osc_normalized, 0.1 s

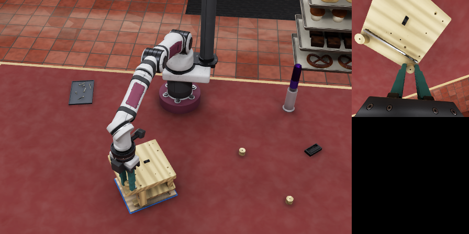R 553 -90 142, 0 0 -100, 49 87 0, 22. Camera 1340 169 1224, -71 -10 -70, -13 99 -1

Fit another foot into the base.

[0.003, 0.000, -0.012, 0.000, 0.000, 0.000, 0.99]
